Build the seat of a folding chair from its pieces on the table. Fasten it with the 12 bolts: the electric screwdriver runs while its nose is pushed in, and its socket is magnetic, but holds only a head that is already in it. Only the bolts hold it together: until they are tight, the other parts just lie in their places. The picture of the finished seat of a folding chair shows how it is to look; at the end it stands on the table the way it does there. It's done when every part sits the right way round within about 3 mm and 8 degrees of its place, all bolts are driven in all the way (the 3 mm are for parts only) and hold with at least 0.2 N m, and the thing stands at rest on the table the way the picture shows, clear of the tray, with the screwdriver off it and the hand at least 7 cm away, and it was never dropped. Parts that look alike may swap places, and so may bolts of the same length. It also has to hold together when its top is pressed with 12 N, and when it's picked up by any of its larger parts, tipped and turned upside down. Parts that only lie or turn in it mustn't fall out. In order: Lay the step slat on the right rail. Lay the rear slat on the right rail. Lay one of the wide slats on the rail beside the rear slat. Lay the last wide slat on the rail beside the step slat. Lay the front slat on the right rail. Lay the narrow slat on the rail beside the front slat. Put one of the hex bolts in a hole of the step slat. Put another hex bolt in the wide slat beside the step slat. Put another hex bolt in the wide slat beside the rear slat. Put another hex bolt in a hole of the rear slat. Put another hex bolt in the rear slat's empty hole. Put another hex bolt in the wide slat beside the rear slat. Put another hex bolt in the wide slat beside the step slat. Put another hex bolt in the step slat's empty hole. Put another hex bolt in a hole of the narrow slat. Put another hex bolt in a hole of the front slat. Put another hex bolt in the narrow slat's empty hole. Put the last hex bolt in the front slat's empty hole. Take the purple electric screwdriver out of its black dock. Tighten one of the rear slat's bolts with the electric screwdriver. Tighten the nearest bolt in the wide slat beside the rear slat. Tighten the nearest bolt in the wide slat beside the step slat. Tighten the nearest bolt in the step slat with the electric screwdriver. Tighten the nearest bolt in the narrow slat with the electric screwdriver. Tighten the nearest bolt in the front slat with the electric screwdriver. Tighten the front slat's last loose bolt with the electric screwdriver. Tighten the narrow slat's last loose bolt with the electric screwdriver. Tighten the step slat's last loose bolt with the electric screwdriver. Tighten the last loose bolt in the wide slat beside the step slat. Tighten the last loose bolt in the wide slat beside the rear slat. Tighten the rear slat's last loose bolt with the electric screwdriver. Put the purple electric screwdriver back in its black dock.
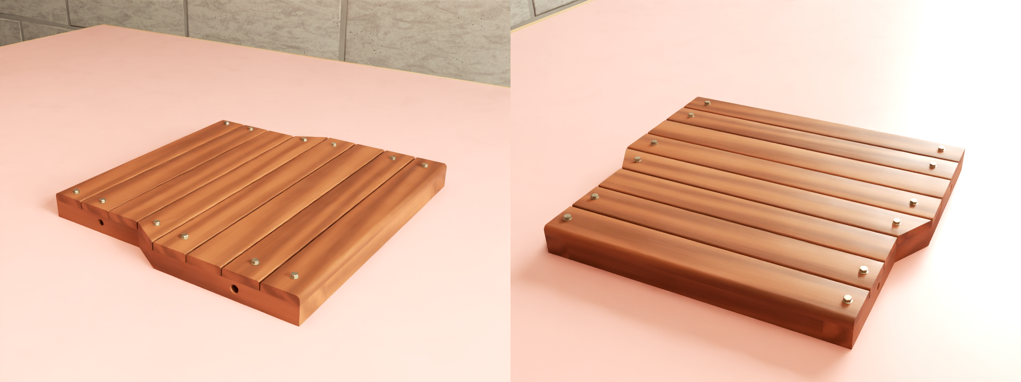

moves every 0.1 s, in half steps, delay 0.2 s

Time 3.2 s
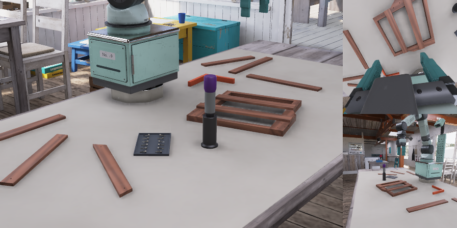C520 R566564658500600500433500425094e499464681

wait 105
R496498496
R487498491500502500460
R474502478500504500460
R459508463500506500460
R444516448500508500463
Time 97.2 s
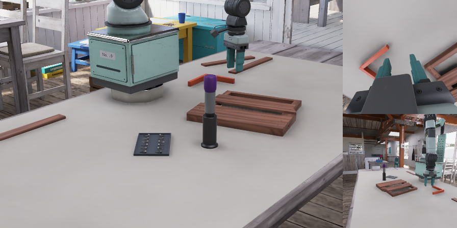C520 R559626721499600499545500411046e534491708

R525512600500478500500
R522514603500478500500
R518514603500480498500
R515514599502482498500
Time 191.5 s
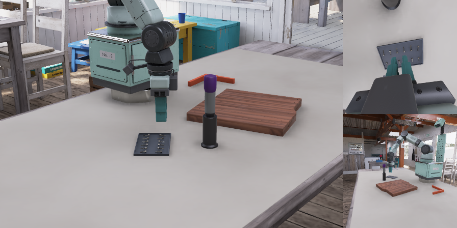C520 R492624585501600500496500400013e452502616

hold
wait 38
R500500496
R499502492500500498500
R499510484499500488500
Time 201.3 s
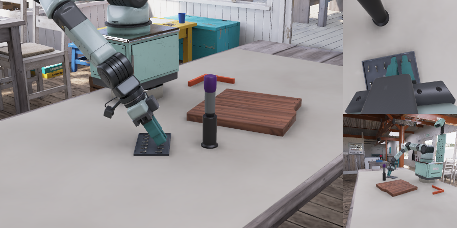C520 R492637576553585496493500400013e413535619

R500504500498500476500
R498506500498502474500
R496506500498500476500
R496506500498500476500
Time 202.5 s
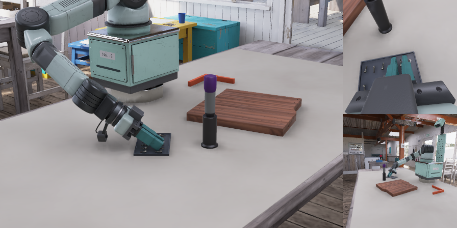C520 R491639576580560495493500400013e397568635

R500500500
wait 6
R500500500500500500487
hold
hold
hold
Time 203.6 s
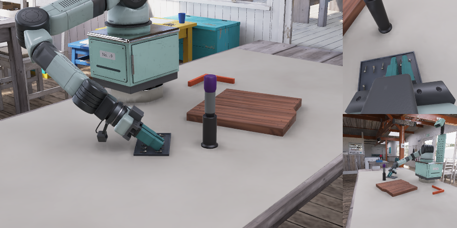C520 R491639576580560495493500400013e397568635

hold
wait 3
R500496502
R500492502
R500484500
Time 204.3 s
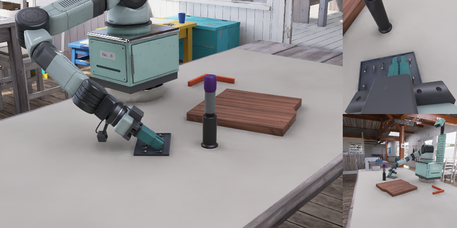C520 R491639576580560495493500400006e397568635

R500476498
R500474498
R500480500
R500488500
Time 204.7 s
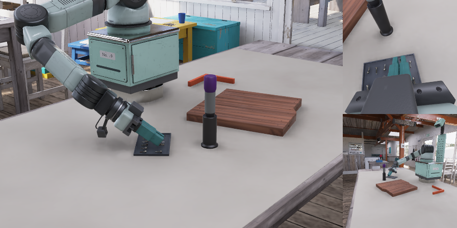C520 R491635576580560495493500400006e396566635

R500494500
hold
hold
hold
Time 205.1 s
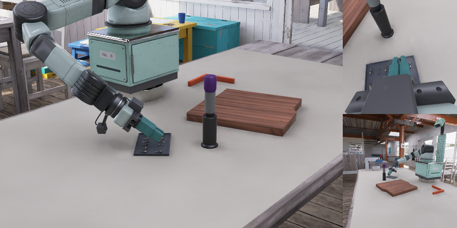C520 R491633576580560495493500400006e396563635

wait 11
R502498502
R504494506
R511488517500502506500
R524484530501502512500
R542482547501504518500
R555484564504504524500
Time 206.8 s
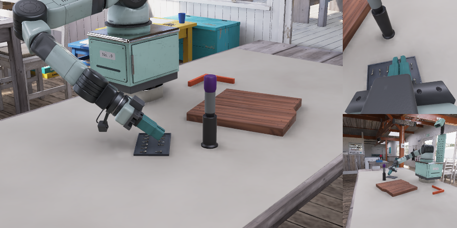C520 R492632577579560494493500400006e396560634

R560486576504506528500
R562488582504506528500
R560490584504508530500
R554492584506508532500
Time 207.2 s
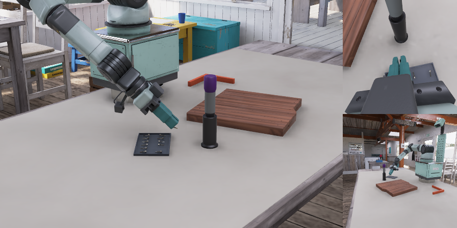C520 R501629588570572493489501401006e408533623

R548490579504508532500
R550492583506506534500
R546494583506508534500
R544496587507508536500
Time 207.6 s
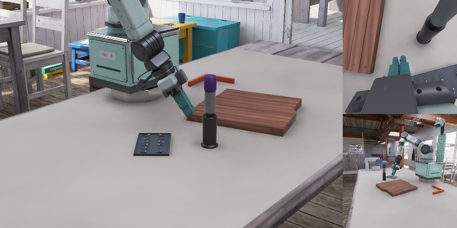C520 R514627608549587492483501402006e453501617

R541496589509508535500
R538498587511508535500
R538500585511508535500
R538500583511508537500
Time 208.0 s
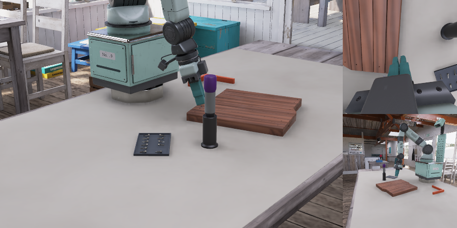C520 R523626626526596494476500403006e492489631

R538502581511508537500
R538504579511508535500
R536508578510506533500e581524592
R535510574512506531500
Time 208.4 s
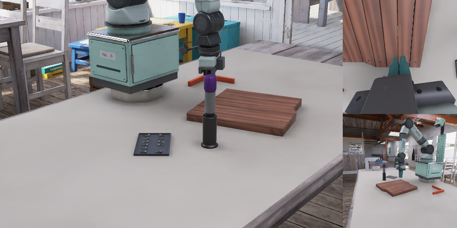C520 R531625643500600501469501405006e518487653

R533514568512506529500
R524518552510506523500
R517520537507504516500
R509518519503502508500
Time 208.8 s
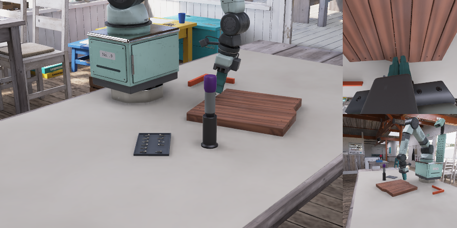C520 R538627659477597509464500407006e532493670

R505512508
hold
hold
hold
